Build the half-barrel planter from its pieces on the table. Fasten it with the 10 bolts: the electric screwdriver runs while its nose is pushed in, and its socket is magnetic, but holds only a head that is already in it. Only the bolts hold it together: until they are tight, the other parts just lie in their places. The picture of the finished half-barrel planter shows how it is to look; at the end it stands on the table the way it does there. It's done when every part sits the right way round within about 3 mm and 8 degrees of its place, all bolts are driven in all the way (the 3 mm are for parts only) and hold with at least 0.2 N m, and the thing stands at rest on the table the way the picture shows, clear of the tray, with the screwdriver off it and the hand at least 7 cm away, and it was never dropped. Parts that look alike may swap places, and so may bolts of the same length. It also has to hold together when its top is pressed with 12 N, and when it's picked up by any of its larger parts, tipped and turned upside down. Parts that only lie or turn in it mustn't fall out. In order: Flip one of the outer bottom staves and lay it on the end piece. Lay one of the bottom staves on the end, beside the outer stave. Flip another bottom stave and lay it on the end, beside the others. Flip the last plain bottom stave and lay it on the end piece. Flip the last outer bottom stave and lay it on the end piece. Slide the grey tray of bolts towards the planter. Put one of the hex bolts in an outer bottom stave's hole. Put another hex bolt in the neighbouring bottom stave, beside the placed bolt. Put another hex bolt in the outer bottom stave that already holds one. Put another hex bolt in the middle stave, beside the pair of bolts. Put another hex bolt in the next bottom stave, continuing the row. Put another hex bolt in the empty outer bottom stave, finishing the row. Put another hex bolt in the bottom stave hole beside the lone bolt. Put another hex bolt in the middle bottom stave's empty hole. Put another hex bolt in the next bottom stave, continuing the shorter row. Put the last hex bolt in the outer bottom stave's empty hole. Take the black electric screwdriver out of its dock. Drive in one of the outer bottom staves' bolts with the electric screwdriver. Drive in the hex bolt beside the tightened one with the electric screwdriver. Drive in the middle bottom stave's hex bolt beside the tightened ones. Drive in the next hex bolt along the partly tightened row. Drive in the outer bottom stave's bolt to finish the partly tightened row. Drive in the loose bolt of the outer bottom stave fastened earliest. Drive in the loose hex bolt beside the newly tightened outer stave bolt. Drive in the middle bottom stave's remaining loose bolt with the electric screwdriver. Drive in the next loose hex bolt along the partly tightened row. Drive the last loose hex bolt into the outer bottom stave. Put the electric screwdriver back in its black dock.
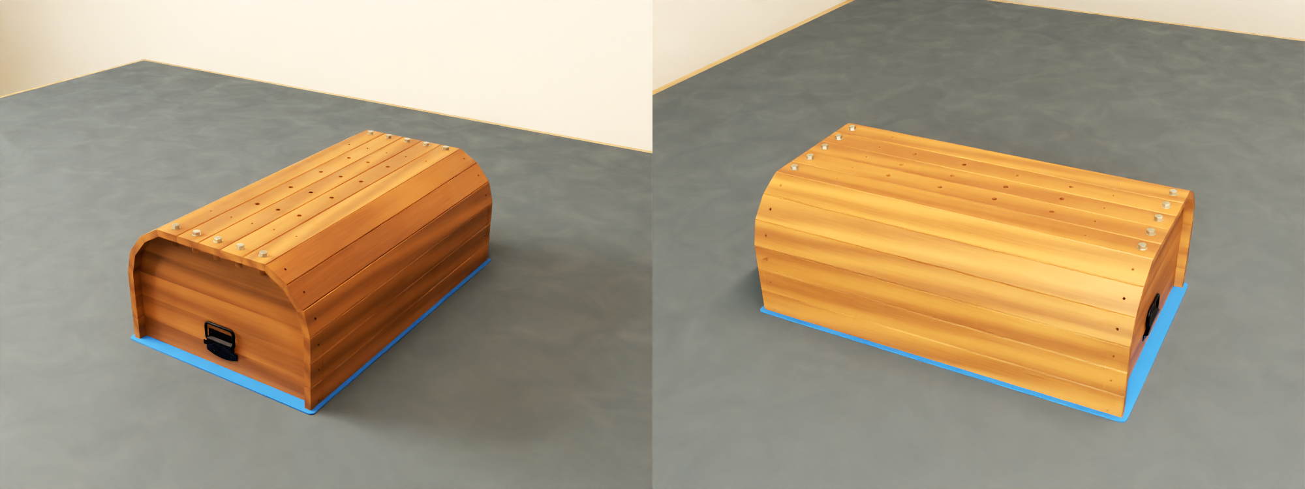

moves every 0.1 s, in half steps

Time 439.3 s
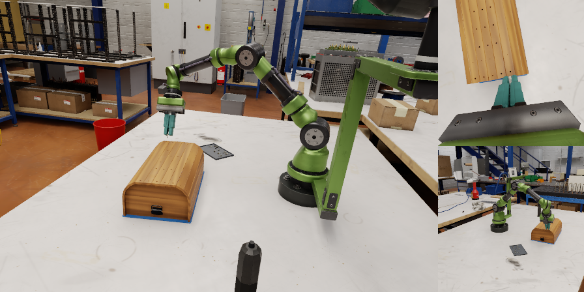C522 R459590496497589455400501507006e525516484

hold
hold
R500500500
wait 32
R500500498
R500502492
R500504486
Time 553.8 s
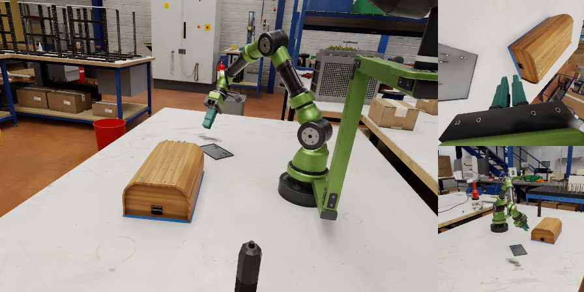C522 R493588522470577444482438424011e543506494

R544522542520456546500
R544524538522456546500
R542528536522456546500
R540532534522458548500
R538536532524458548500
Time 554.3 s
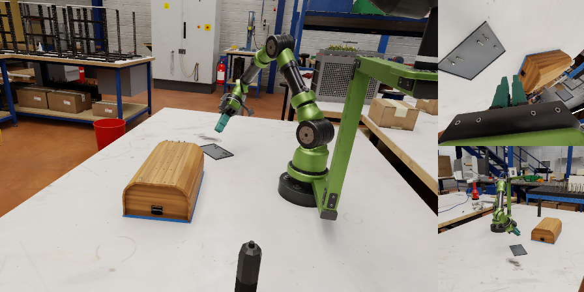C522 R505595532458572445539459417011e551508505

R534540526526460546500
R528548520526464542500
R522552516522470536500
R516554512516478526500
R510548508510486516500e498528526
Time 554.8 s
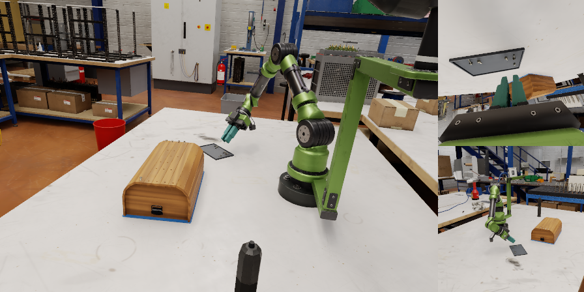C522 R512609538450567445571496430011e557515516

R504534502
R500520500
hold
hold
hold
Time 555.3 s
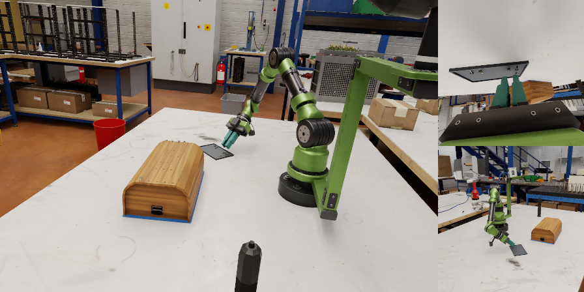C522 R513614538450567445573499432011e556518519

hold
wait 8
R498506498
R496514496
R494518496
R494520496
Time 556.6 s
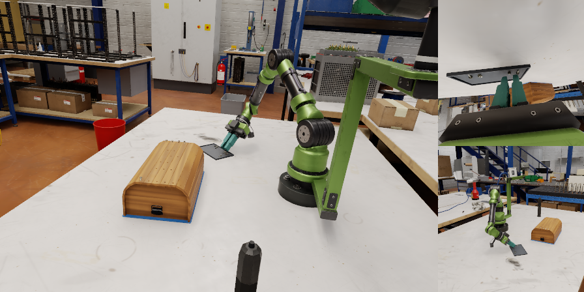C522 R512617537450567445573499432011e555519519

R496516498
R500510500
hold
hold
R500500500502500500489
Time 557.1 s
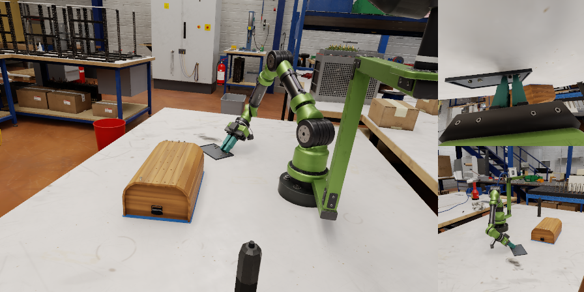C522 R511619537450567445573499432011e555521520

hold
R500500500500500500500
hold
hold
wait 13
R500498500
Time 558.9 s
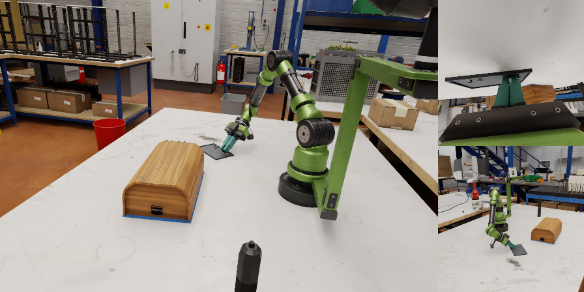C522 R511619537450567446573500432006e555521520

R500490500
R500480500498504496500
R496466498494508490500
R492454494488516482500
R488446490484524470500
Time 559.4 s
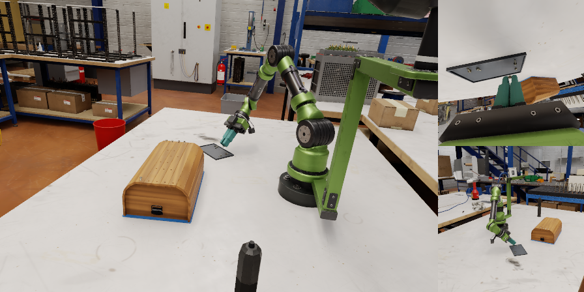C522 R510610536452569446566488426006e554516516

R486446486480532462500
R482450482478538458500
R476454478476540456500
R472458474476542454500
R470460470480542454500
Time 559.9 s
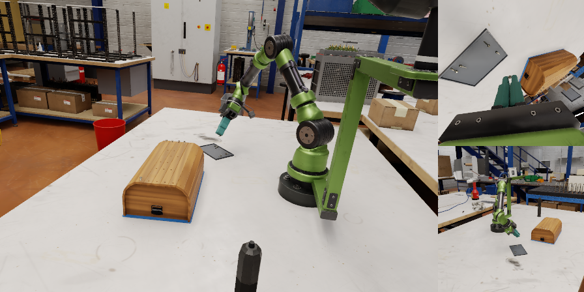C522 R505598531461575447528454416006e549508503

R466464464482542456500
R464466462482544456500
R464468460482546456500
R464472458484546456500
R464476456486546456500
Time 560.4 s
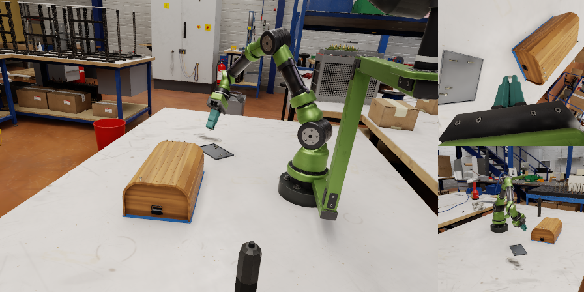C522 R494588520473581448465442427006e544504491

R466480456486548456500
R468484456488548456500
R470486456490548456500
R472490456492548456500
R476496458492550458500
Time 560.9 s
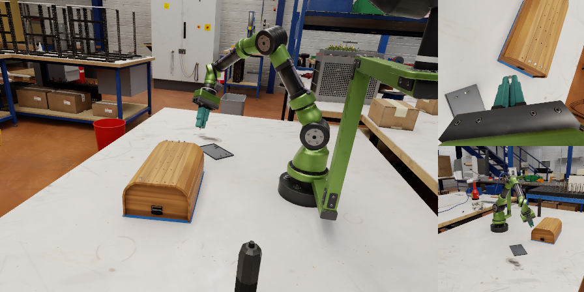C522 R486584508485585450417462460006e539503481

R478500462494550458500
R480502464496548458500
R484508466498546460500e472512466
R486516468498540466500
R488524470498530474500
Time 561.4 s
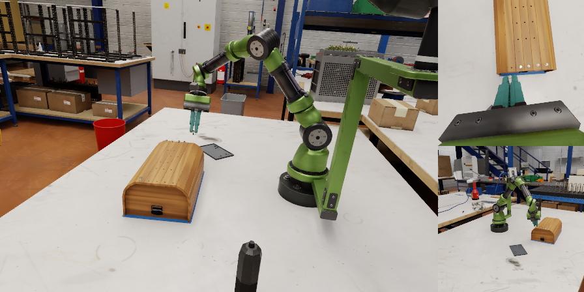C522 R481587498496587451400495500006e532506473

R492524476500520484500
R496518484500510494500
R500510492500504498500
R500504498
hold
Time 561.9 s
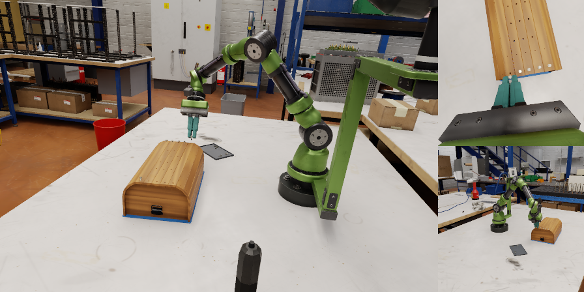C522 R480590495497588452400500507006e530508470

R500500500
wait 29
R500504494
R500506488
R498506486
R498506490
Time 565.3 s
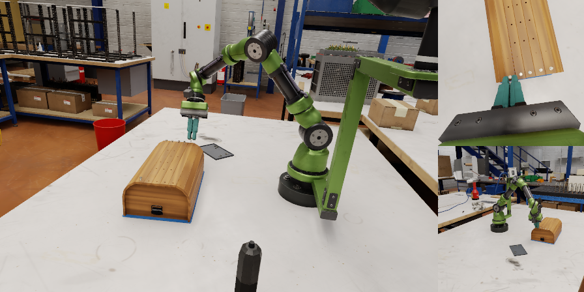C522 R480591493497588452400500507006e530507469

R500506494
hold
R500504500
hold
R502504500
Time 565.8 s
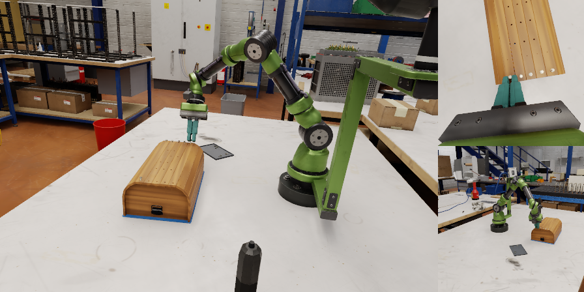C522 R480592492497588452400500507006e530508469

R502504500
R500504500
hold
hold
R502500500
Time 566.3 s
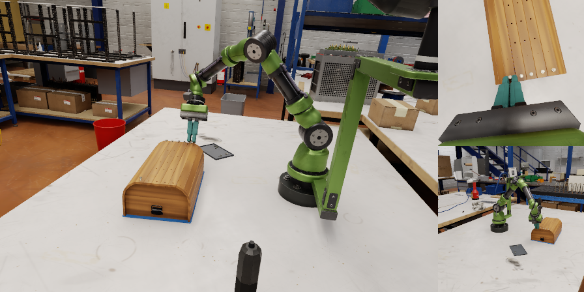C522 R480593492497588452400500507006e529508469

hold
hold
hold
hold
hold
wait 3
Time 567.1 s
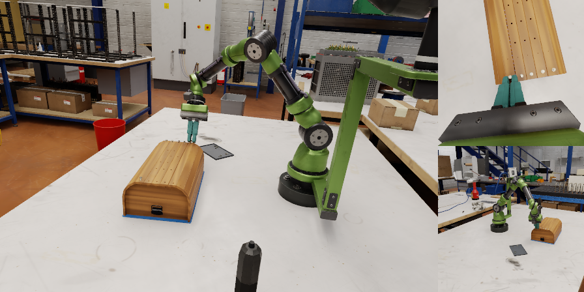C522 R480593492497588452400500507006e529508469

hold
hold
hold
hold
hold
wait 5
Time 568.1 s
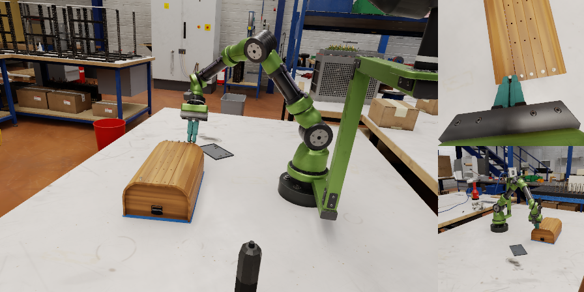C522 R480593492497588452400500507006e529508469

hold
hold
hold
hold
hold
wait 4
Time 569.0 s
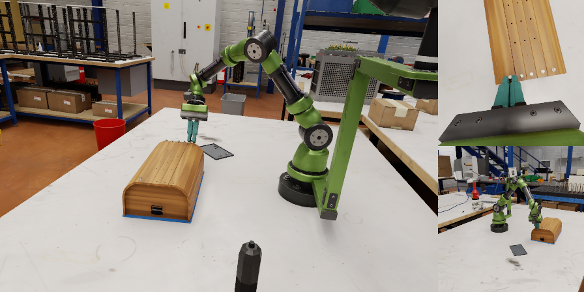C522 R480593492497588452400500507006e529508469

hold
hold
hold
hold
hold
hold
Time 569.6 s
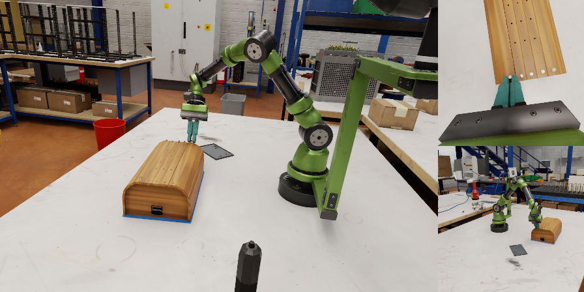C522 R480593492497588452400500507006e529508469

hold
hold
hold
hold
hold
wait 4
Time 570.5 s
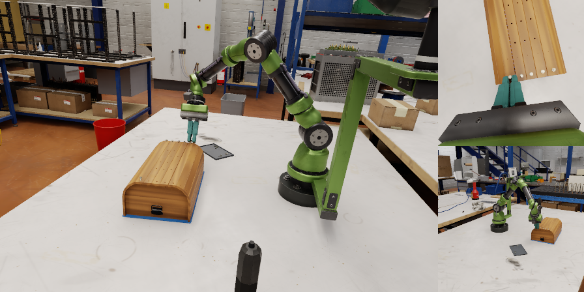C522 R480593492497588452400500507006e529508469

hold
hold
hold
hold
hold
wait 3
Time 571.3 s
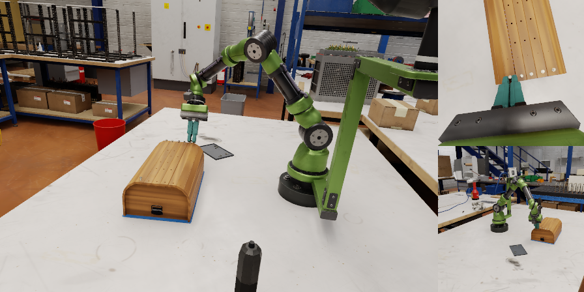C522 R480593492497588452400500507006e529508469

hold
hold
R500500500
hold
hold
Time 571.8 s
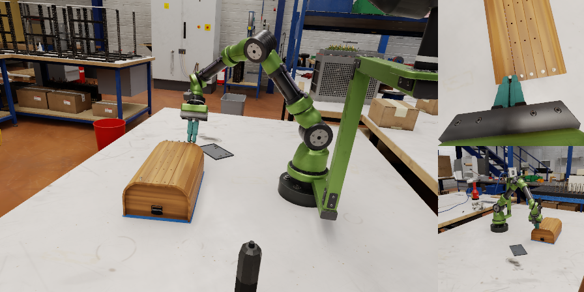C522 R480593492497588452400500507006e529508469

hold
R500500500500500500515
R500500500500500500504
R500498500
R500494502
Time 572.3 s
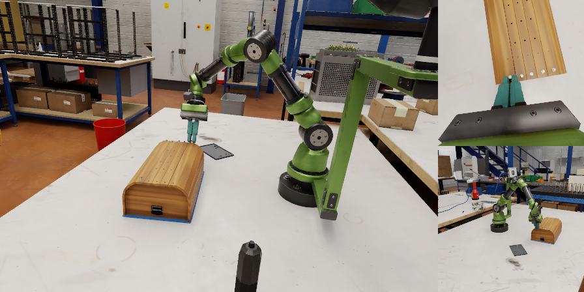C522 R480593492497588452400500507012e529508469

R502488510502502498500
R506482522508504492500
R512480534516508486490
R520480540526514478500
R530488548536520472500
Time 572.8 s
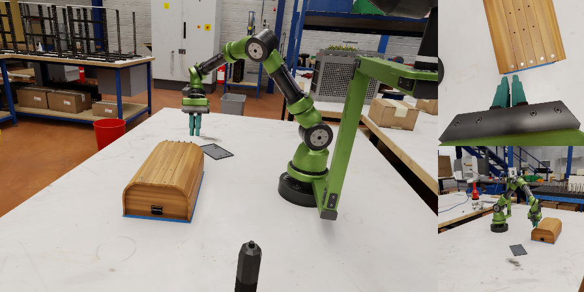C522 R483589499504593462401510514010e530507467

R538498558542524468500
R548508564546526468500
R556516568550526468500
R560522570552526470500e474526456
R562528568552526474500
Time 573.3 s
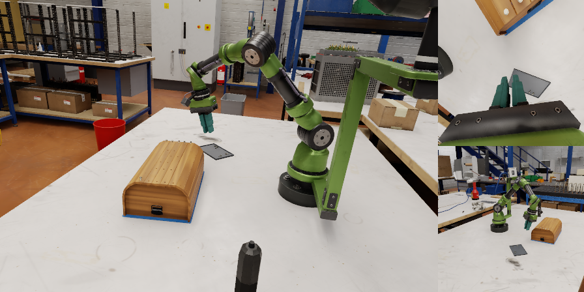C522 R497591517528596502414524545011e526510458

R562536564554524478500
R558544558556524480500
R552550548554522482500
R544558540550518484500
R534560530542514488500
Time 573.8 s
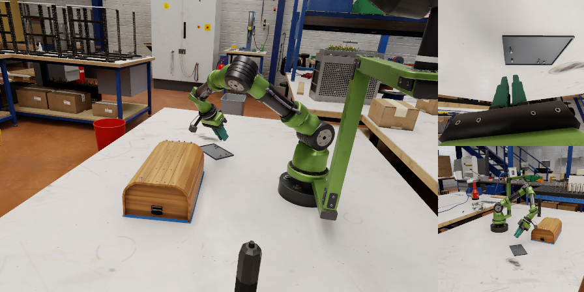C522 R512603531549579538430509571011e514528445

R522556520528510494500
R512544512516504498500
R506530504
R502516500502500500500
hold
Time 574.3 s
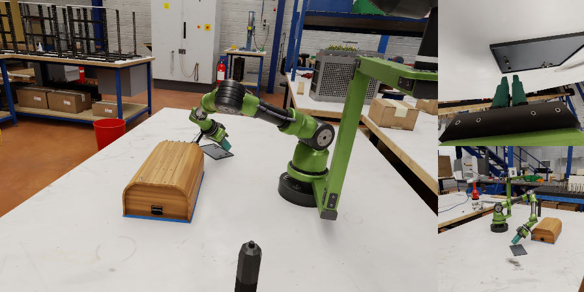C522 R515614534553571547434500575011e509540442

hold
hold
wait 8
R500504500
R500512502
R500518504
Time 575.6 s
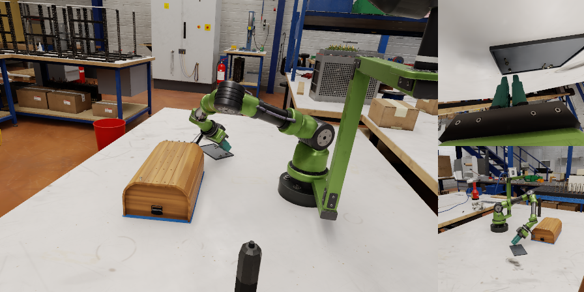C522 R515615535553571547434500575011e509540442

R500522504
R502522502
R500514500
hold
hold
R500502500500500500489
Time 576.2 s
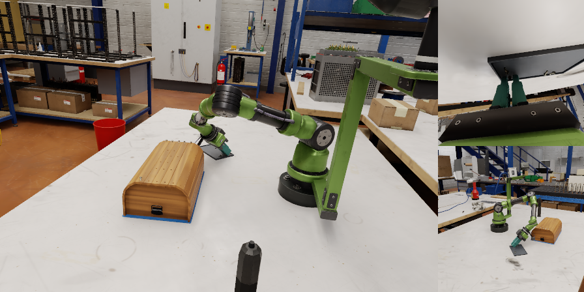C522 R516619535553570547434500575011e507543443

hold
hold
hold
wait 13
R500494500
R500482498498498500500
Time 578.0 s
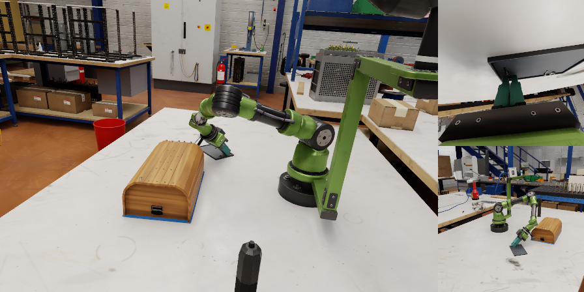C522 R515618535554570547434500575006e508543443

R498460496494494498500
R494440494490486494500
R488426490484476488500
R482420484478466482500
R476422478472456480500
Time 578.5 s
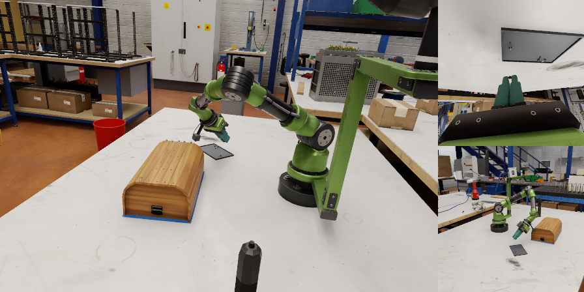C522 R513602533551572547422515561006e515529441

R470426470468450478500
R464430460468448474500e550442494
R458432452468446474500
R454440446470444474500
R450446440470444474500
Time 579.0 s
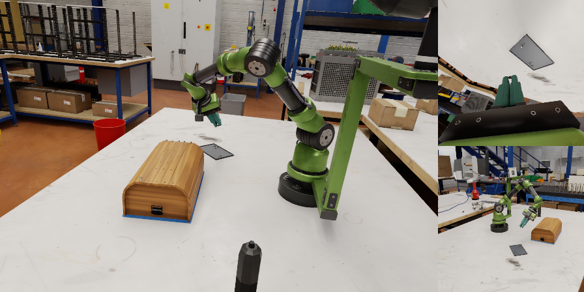C522 R502583521543576549411545508006e529512441

R448452434472444474500
R448458428472444476500
R444462418474444476500
R444466414476444474500
R446472410478444474500
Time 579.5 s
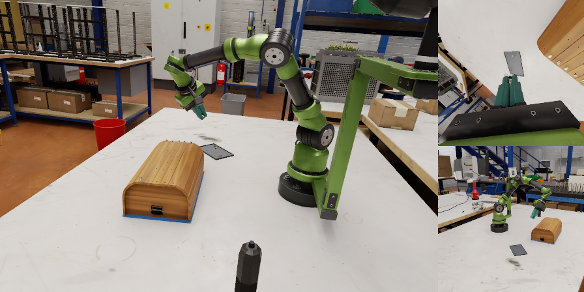C522 R487571500535579550436559451006e536507440

R450476410480446476500
R450478408480446476500
R450482406480446476500
R454486404482446476500e488518478
R458490404482444476500
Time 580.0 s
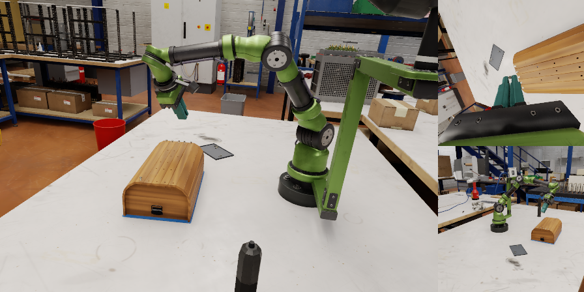C522 R473565474527582551484556418006e535509436

R460496402484444476500
R464498402486442476500
R468502402486440474500
R472508404486440474500
R476512406488440474500
